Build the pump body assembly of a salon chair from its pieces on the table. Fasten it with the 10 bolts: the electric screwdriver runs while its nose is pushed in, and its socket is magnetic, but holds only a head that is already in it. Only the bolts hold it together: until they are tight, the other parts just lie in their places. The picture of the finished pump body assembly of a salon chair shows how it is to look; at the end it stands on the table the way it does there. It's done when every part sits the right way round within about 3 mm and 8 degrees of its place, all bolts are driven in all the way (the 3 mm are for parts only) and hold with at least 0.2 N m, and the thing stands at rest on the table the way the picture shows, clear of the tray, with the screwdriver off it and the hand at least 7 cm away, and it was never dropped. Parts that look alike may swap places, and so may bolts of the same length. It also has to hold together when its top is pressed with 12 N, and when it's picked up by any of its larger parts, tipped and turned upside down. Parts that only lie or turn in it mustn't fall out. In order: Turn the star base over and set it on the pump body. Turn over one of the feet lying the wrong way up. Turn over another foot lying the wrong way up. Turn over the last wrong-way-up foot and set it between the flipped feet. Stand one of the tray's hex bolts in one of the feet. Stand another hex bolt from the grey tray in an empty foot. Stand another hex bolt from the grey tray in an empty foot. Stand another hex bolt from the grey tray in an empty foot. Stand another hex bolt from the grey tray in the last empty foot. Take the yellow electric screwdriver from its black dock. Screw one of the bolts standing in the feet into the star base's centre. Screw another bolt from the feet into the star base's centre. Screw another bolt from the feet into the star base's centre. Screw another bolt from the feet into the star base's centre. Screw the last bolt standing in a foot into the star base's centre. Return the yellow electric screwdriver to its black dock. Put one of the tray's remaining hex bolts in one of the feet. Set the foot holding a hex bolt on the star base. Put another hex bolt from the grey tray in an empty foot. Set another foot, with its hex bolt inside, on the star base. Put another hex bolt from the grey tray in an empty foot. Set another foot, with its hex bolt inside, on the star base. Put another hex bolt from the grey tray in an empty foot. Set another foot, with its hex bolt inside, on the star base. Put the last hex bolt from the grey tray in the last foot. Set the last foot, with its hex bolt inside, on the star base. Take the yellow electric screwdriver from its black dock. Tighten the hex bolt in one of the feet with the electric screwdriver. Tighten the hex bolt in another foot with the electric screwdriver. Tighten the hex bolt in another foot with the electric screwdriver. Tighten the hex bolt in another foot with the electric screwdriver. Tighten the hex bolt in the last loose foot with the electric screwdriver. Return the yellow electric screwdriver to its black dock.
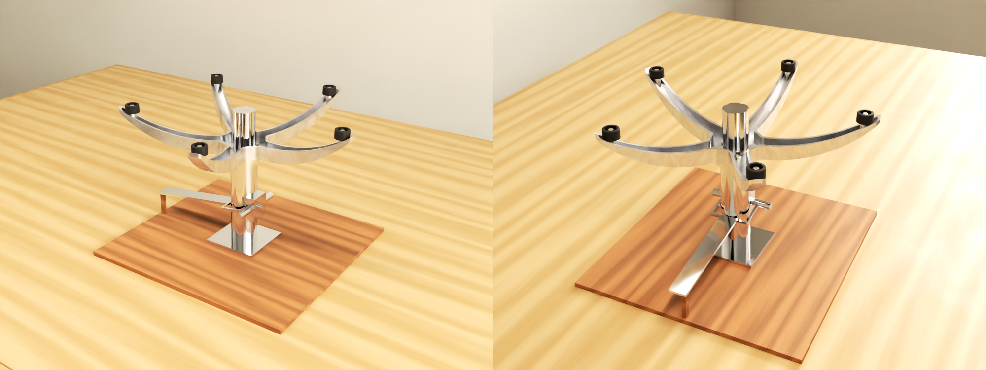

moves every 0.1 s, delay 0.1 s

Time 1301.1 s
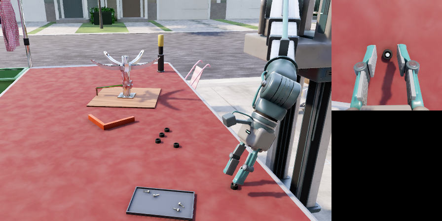C522 R545603408457589483467502594032e577548438

R500512501500501500500
R500512501
R500511501
R500509500
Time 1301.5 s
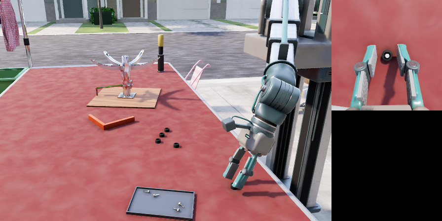C522 R545607408457589484467502595032e577550438

R500507499
R500505499
hold
hold
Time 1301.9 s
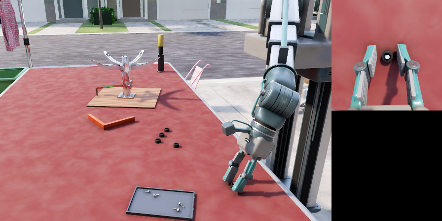C522 R545609408457589484467502595032e577553438

R500500500500500500481
hold
hold
hold
hold
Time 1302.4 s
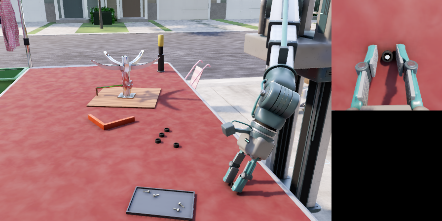C522 R545609408457589484468502595022e577553438

hold
hold
R500500500500500500495
hold
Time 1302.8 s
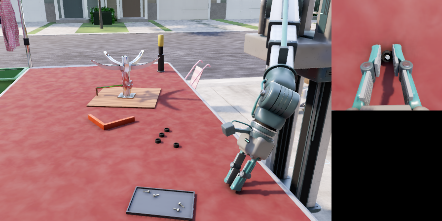C522 R545609408457589484468502595018e577553438

hold
hold
hold
hold
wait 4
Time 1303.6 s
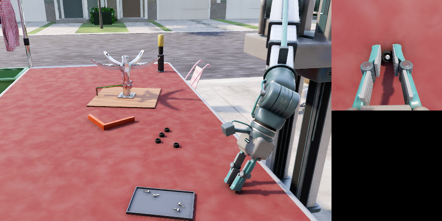C522 R545609408457589484468502595018e577553438

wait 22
R500499500
R500496500
R499489502
R497480505
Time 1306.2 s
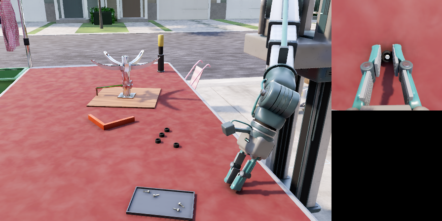C522 R545608408457589484467502595018e577552438

R492471515500501500500
R486464526500502500500
R480459537500504500500
R477458545500505499500
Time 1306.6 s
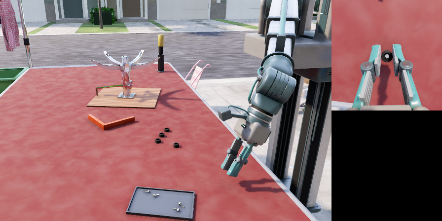C522 R541598414457589484469502595018e574543444

R475458549500506499500
R473459551500506499500
R473459551500507499500
R473460552500507499500
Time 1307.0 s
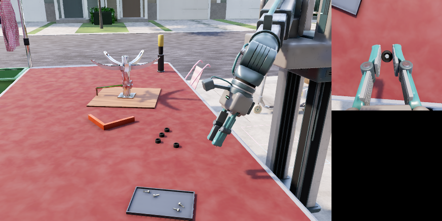C522 R534586428458590487474502597018e569534454

R473459552500508499500
R472459552500508499500
R472459552501509498500
R472460551501510498500
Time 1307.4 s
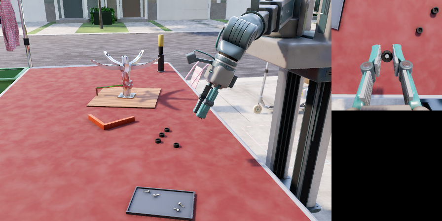C522 R524572446458590490484503599018e560519471

R472462552501510499500
R471464554500510499500
R470467556500510499500
R469470558500511499500
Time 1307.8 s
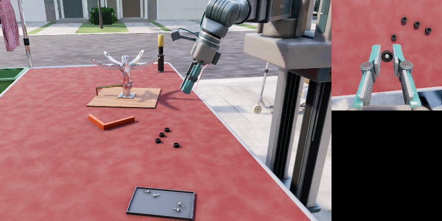C522 R516561460459591494493503600018e555512481

R468474559501511499500
R467478559501512499500
R466482559501512499500
R465486560501512499500
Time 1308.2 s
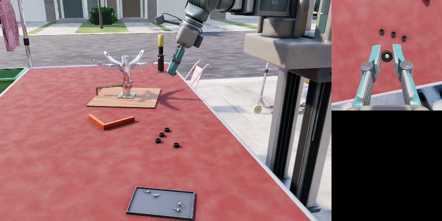C522 R506553479460592499506503600018e546504494

R464490561501512500500
R464492562501512500500
R465495563501512500500
R465497564501512500500
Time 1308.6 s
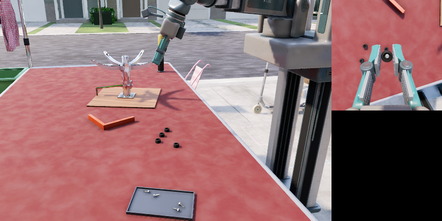C522 R494549498462592505519502598018e536501507

R466499565502512500500
R466500565502512500500
R467501565502512500500
R466502564501512501500
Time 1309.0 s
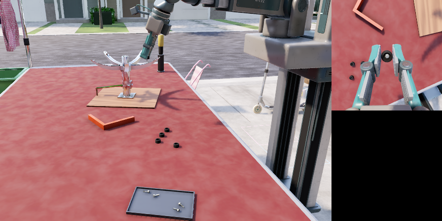C522 R482549521463592512533501594018e524500524

R467502564501512501500
R467502563501512501500
R467502563502512501500
R466502563502512502500
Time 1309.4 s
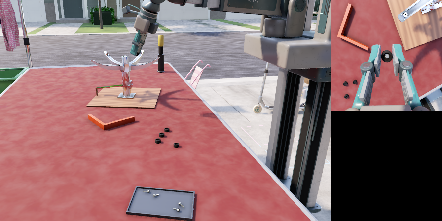C522 R471550541464592517545501589018e514501538

R466502563502511502500
R467502563501511502500
R467503564501510502500
R467503565502510502500
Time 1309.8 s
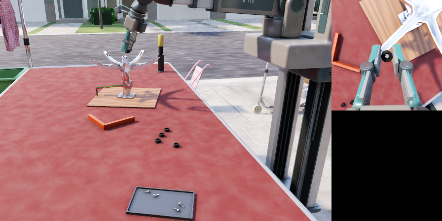C522 R461550558465591522554501584018e506501548

R467504564502509502500
R467504563502509502500
R467505563501508502500
R466506563501508502500
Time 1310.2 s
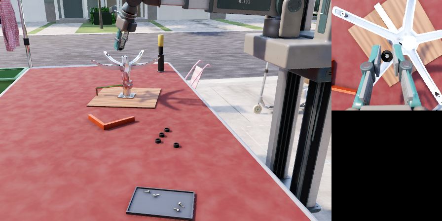C522 R450552578466590527562501578018e495503562

R467506561501507502500
R468506558501506501500
R472506552501505501500
R475507545
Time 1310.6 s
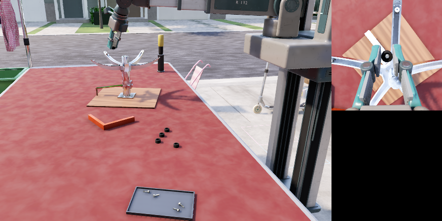C522 R439553597467589530568501573018e484505577

R481509535501502501500
R486512525501502501500
R491511515
hold
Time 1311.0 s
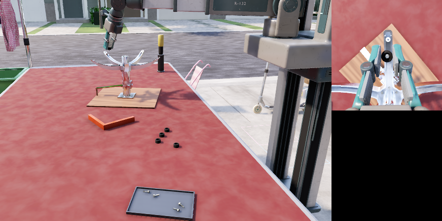C522 R433557608467589531570501571018e475508588

hold
R500501501
hold
hold
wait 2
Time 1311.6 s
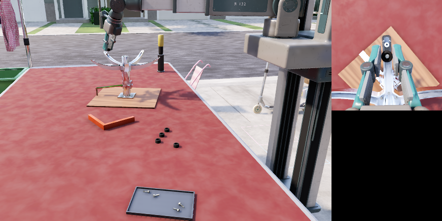C522 R432558609466589532570501571018e475509588

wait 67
R499500501
R496500504
R493501507
R491502508
R491502507
R494502505
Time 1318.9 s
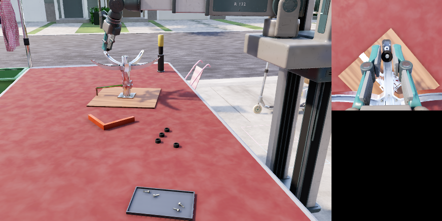C522 R431558611467589532570501571018e473509590

hold
hold
hold
hold
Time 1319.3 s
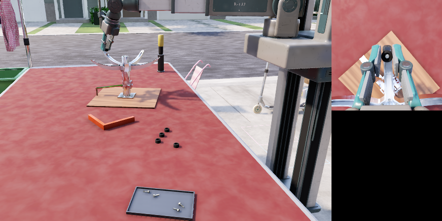C522 R429559612466589532570501571018e472510591

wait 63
R499502501
R499503501
R499504501
R500504501
R500504500
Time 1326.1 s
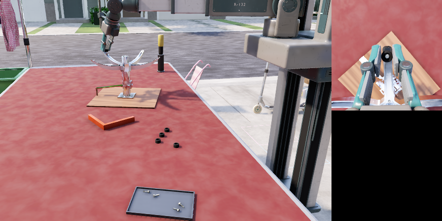C522 R429560612466589532570501571018e472510591

R500504500
R500504500
R500504500
R500503500
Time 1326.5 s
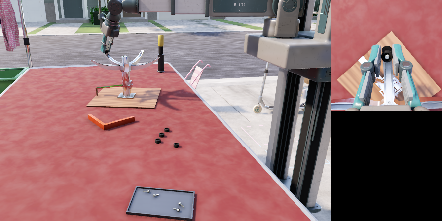C522 R429561612466589532570501571018e472512591

R500503500
R500500500
hold
hold
